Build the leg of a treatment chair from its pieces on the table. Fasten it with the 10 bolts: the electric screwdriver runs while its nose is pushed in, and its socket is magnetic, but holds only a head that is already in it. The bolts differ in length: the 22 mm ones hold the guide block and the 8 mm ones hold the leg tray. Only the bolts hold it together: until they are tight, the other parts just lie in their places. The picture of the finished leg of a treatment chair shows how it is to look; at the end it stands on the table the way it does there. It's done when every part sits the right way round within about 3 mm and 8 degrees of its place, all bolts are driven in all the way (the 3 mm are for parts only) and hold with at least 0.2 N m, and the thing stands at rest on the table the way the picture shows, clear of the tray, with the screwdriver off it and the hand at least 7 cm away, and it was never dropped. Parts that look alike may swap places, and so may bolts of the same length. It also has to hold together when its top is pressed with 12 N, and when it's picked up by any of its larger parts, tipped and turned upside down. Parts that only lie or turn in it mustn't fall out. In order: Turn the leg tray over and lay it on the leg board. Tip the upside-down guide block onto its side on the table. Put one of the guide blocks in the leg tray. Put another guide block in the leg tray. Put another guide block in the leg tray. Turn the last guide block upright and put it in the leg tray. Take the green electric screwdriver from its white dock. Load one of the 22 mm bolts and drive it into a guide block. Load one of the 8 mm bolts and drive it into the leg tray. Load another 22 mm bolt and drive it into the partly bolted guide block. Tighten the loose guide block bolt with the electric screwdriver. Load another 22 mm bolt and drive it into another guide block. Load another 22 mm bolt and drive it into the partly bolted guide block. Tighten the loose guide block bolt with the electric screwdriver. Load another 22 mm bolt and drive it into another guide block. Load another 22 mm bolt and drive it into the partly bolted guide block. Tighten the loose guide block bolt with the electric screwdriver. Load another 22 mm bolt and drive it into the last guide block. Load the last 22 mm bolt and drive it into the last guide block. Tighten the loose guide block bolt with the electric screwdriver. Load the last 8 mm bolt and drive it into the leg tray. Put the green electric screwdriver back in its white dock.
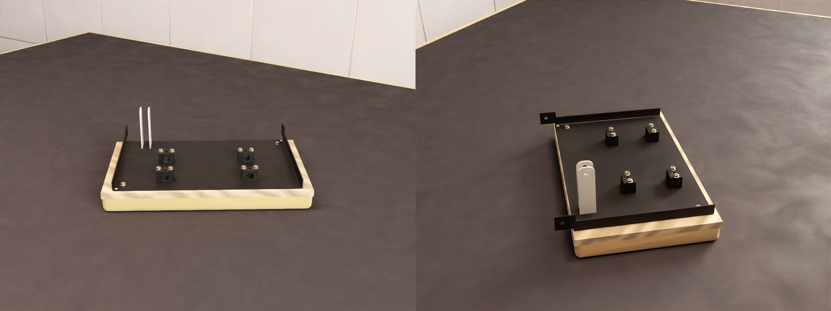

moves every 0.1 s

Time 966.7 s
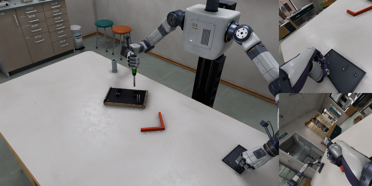C536 R502646528584495446446496416000t554600578i523534562m505529564r489531570l472542575e510672645 L616711401493597523595500531000t518460605i519448607m507455563r490457556l478458551e675651467

Re477470516
Re479471513
R500499500e482473510 L500499500
R500493500501500501500 L497493502501498500500
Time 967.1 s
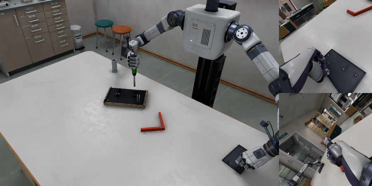C536 R502646527584495446446496416000t554600578i523534562m505529564r489531570l472542575e502661650 L616711401493597523595500531000t518460605i519448607m507455563r490457556l478458551e675651467

R501486498 L494487504501497501500
R501475495501501501500 L490479507502495502500
R501465492501502500500 L486473510503493503500
R500455488501503498500 L482465513505491504500
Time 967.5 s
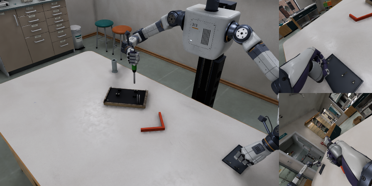C536 R502637526583496445445496417000t554600578i523534562m505529564r489531570l472542575e497655650 L612704403489596525593501537000t518460605i519448607m507455563r490457556l478458551e679649468

R500449486500503496500 L480461516506490505500
R500448485500504495500 L479461516506490505500
R500451485500504495500 L478466517505490506500
R501457487499504495500 L479473515505490507500
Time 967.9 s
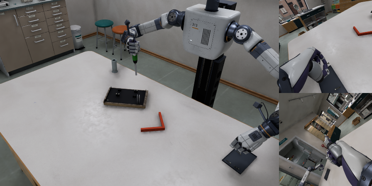C536 R502618520580491441441500419000t554600578i523534562m505529564r489531570l472542575e489645646 L603690409479593530587504549000t518460605i519448607m507455563r490457556l478458551e685644469

R501463488499503495500 L481480514504491507500e513491504
R502467490500503496500 L483485513503491507500
R501469490500503497500 L484488512502492507500
R500474492500502497500e490474494 L486492511502492507500
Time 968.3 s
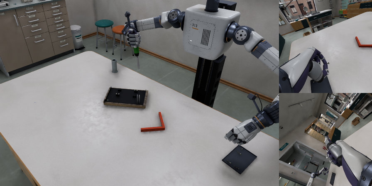C536 R502604515577485438438503422000t554600578i523534562m505529564r489531570l472542575e483636643 L596683415468590530580509560000t518460605i519448607m507455563r490457556l478458551e689641471

R500478492500502497500 L487496510502493507500
R499481492500502497500 L488498509502493506500
R500482492500502497500 L488498509501493506500
R500483492500502497500 L488498508501493505500
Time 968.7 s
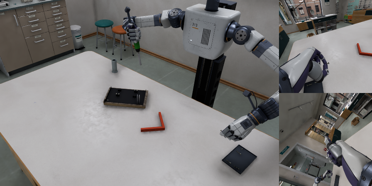C536 R502596512575481437437505423000t554600578i523534562m505529564r489531570l472542575e480628640 L590681418457586529573514567000t518460605i519448607m507455563r490457556l478458551e692640473

R500484492500502498500 L489499509501494505500
R500488491500502497500 L490499508501494504500
R500491491500502497500 L490499508501495504500
R501493491500503497500 L490499507501495504500
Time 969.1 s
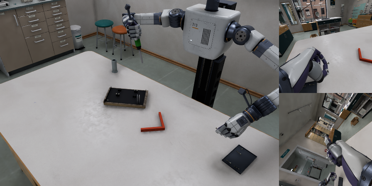C536 R502591508573478435435508424000t554600578i523534562m505529564r489531570l472542575e478620637 L586681421450583526566517573000t518460605i519448607m507455563r490457556l478458551e693640474

R501493491500503497500 L491500508501495504500
R501492491500502497500 L491500508501494504500
R500493491500502497500 L491499508501494504500
R499495491501502496500 L491499507501495504500
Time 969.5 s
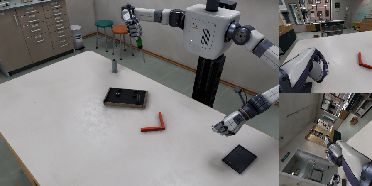C536 R502589505570474433433510426000t554600578i523534562m505529564r489531570l472542575e477608635 L582680424445580524560519577000t517460605i519448607m507455563r490457556l478458551e694640474

R498497491501503496500 L491500507501496504500
R499499490500503496500 L492500507501496503500
R500500489500503497500 L492500507501495503500
R500501489500502496500 L492499506501495503500
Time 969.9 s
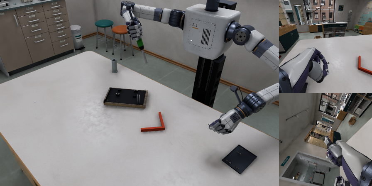C536 R502588500565470431431514429000t554600578i523534562m505529564r489531569l472542575e476601631 L578680427439577521554520582000t517460605i519448607m507455563r490457556l478458551e694642475

R500500489500502496500 L492499506501495503500
R501500490500503496500 L492500506501496503500
R501499490500503496500 L492501507501496503500
R501500489500503496500 L492501506500495503500e496517507
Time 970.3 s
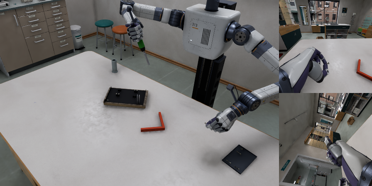C536 R502588496561466429430518431000t554600578i523534562m505529564r489531569l472542575e475598627 L575680429435574518548521585000t517460605i519448607m507455563r490457556l478458551e692647477

R501501488500503496500 L492501506500495503500
R501502489500503496500 L492502506500495503500
R501502489500502496500 L493502506501496503500
R500501489500502496500 L493503506501496503500
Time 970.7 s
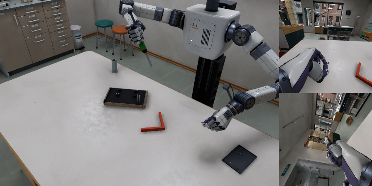C536 R502588492557463427428521433000t554600578i523534562m505529564r489531569l472542575e475596621 L572681431432571514542523588000t517460605i519448607m507455563r490457556l478458551e690655481

R501501489500503496500 L493503506500496503500
R501502489500503496500 L493504506500495503500
R501502489500503496500e500493485 L493503506500495503500
R501502489500503495500 L493504506501495502500
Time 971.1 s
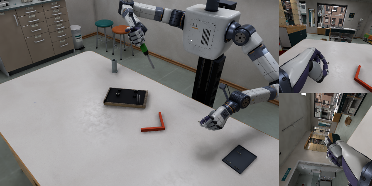C536 R502589487552459425427525436000t554600578i523534562m505529564r489531569l472542575e475595616 L569682433428568510535524591000t517460605i519448607m507455563r490457556l478458551e687663486

R501502489500503495500 L492505506500495502500
R501503488500503495500 L492507506500495503500
R501503488500503496500 L492508506500495503500
R501504488500502496500 L492508506500495503500
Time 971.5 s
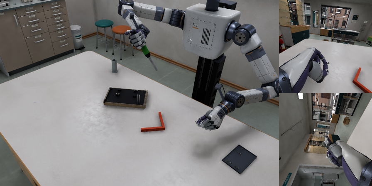C536 R502590483546455424427529438000t554600578i523534562m505529564r489531569l472542575e475593610 L566684435425566506528524593000t517460605i519448607m507455563r490457556l478458551e682672493

R501504488500502495500 L492509507501495503500
R501504488500503495500 L492508507500495503500
R501504488500503495500 L491509507500495503500
R501507488500503495500 L491512508500494503500
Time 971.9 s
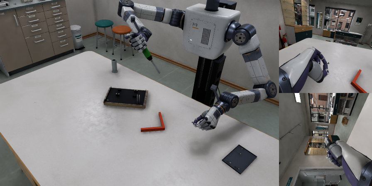C536 R502592479542452423427533440000t554600578i523534562m505529564r489531569l472542575e475594604 L563687437422563501522525594000t517460605i519448607m507455563r490457556l478458551e676680501

R501510488500503495500e502503482 L490516509500493504500
R501513487500503495500 L489518509499492504500
R501514487500503495500 L489518509499492504500
R501518487500503495500 L489518509499492504500
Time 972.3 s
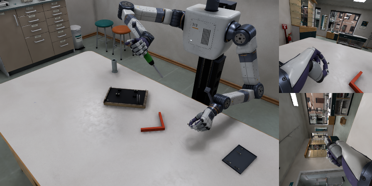C536 R502596474536450421427537443000t554600578i523534562m505529564r489531569l472542575e475596597 L559693440419559494512526596000t517460605i519448607m507455563r490457556l478458551e667689514

R501523487500503495500e502513480 L488518510499492504500
R501529487500503495500 L486518510499492504500
R501535487499503495500e503521479 L484517511500492504500
R501543486499503494500 L483514511500493504500
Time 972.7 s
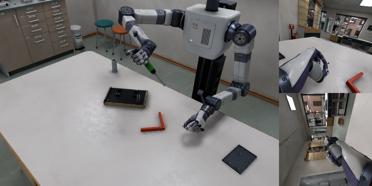C536 R502607468528446420427542446000t554600578i523534562m505529564r489531569l472542575e476603589 L553701444417554484499527596000t517460605i519448607m507455563r490457556l478458551e654695530

R501551484500504494500e506533475 L484510510500494503500
R502554483500504493500 L488504507e480499517
R502556483500504493500 L492500504
R502554483500504493500 L496497502
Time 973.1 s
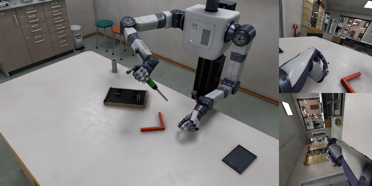C536 R502628461520443420428548449000t554600578i523534562m505529564r489531569l472542575e479617579 L548702447417552479493527596000t517460605i519448607m507455563r490457556l478458551e645696538

R503555484500504494500e515538477 L499500501501500500500
R505548485500503495500
R508543486500502495500e518528479
R511534488500502496500
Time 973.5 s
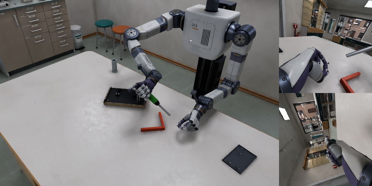C536 R503648455512442420430552451000t554600578i523534562m505529564r489531569l472542575e485631571 L547703447417552480493526596000t517460605i519448607m507455563r490457556l478458551e645696538

R512525491
R510516494
R507508496
R504503498501500499500
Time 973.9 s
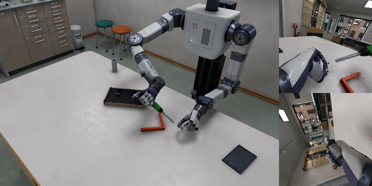C536 R507655452511441420430553452000t554600578i523534562m505529564r489531569l472542575e490636567 L548703447417552480493526596000t517460605i519448607m507455563r490457556l478458551e645695538

hold
hold
hold
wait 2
Lt500497499
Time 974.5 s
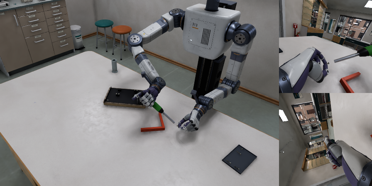C536 R507655452510442419430554452000t554600578i523534562m505529564r489531569l472542575e490637566 L548703447417552480493526596000t517460605i519448607m507455563r490457556l478458551e645695538

hold
hold
hold
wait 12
L496496502499499500500
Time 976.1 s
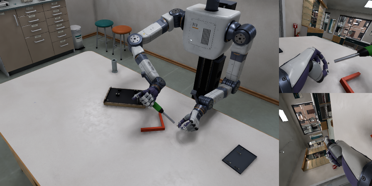C536 R507655452510442419430554452000t554600578i523534562m505529564r489531569l472542575e490637566 L548703447417552480493526596000t517460606i519448607m507455563r490457556l478458551e645695538

L492492503499498501500e487502508
L490491504499498501500e488502506
L493494503e495502500
L496495502t500496498e500500497
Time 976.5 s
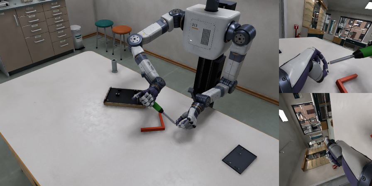C536 R507655452510442419430554452000t554600578i523534562m505529564r489531569l472542575e490637567 L544700448417551477491528596000t517460606i519448607m507455563r490457556l478458551e641696540

L498497501e502500495
L498498501e503500495
L499499502e504500495
L499500502499501500500
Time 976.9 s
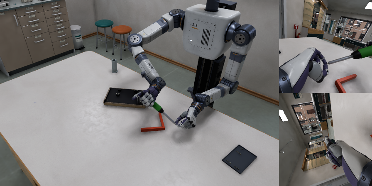C536 R507655452510442419430554452000t554600578i523534562m505529564r489531569l472542575e490637567 L544699449417551477491528596000t517460606i519448607m507455563r490457556l478458551e642696538

L500500501497502499500
L500500500495504498500
L500499499494506497500
L499499498493507497500
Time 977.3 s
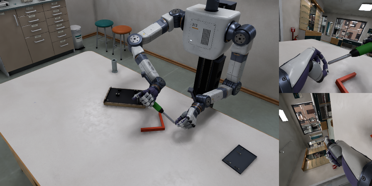C536 R507655452510442419430554452000t554600578i523534562m505529564r489531569l472542575e490637567 L543699449417552478496533594000t517460606i519448607m507455563r490457556l478458551e645696534

L500499498494507498500
L500499499496505499500
hold
hold
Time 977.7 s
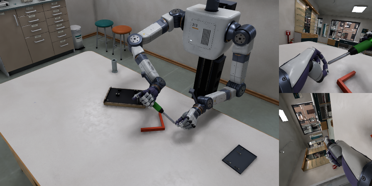C536 R507655452510442419430554452000t554600578i523534562m505529564r489531569l472542575e490637567 L543699448417552481503539592000t517460606i519448607m507455563r490457556l478458551e650695529

L501500500
L502501499
L504503499
L504504499
L505504499
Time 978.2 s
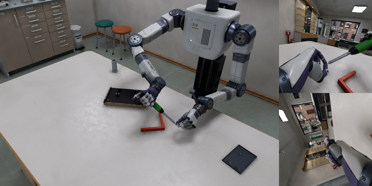C536 R507656452510442419430554452000t554600578i523534562m505529564r489531569l472542575e490637566 L544699448417552481503539592000t517460606i519448608m507455563r490457556l478458551e651695529

hold
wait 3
R500499500500500500500
hold
hold
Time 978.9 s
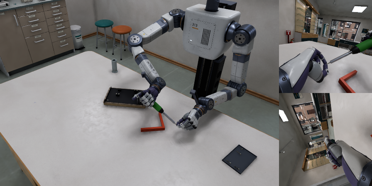C536 R507655452510441420430553452000t554600578i523534562m505529564r489531569l472542575e490637566 L545700448417552481503539592000t517460606i519447608m507455563r490457556l478458551e651695529

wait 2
L500500500t500498499i501502499
Lt500499500i500501500
Lt500502500i500498500
Lt500504500i499496500
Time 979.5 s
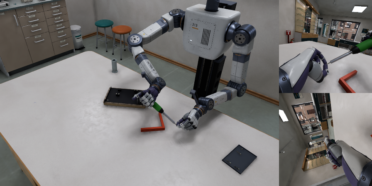C536 R507655452510441420430553452000t554600578i523534562m505529564r489531569l472542575e490637566 L545700447417552481503539592000t517461606i519447608m507455563r490457556l478458551e651695529

Lt500508501i499491499m500501502r500501502l500501501
Lt500506500i499493500m500501506r500502504l500502504
Lr500503505l501503504
Lm500500506r500501506l501501505
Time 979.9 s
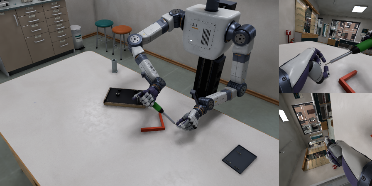C536 R507655452510442420430553452000t554600578i523534562m505529564r489531569l472542575e490637566 L545700447417552481503539592005t517468606i518439607m507456568r490460560l479461555e651695529

Lm500500506
L501500500m500500502r500500504l500500503
Lm500500502
Lm500500502r500500502l500500502
L500500500l500500502
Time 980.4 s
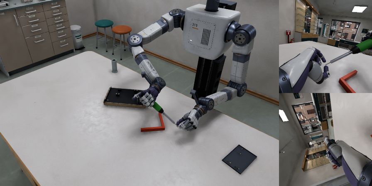C536 R507655452510442420430553452000t554600578i523534562m505529564r489531569l472542575e490637566 L545700447417552481503539592005t517468606i518439608m507456573r490460565l479461559e651695529

Lr500500501
hold
hold
hold
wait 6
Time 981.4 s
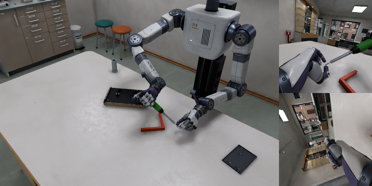C536 R507655452510442420430553452000t554600578i523534562m505529564r489531569l472542575e490637566 L545700447417552481503539592005t517468606i518439608m507456574r490460566l479461560e651695529

hold
hold
hold
hold
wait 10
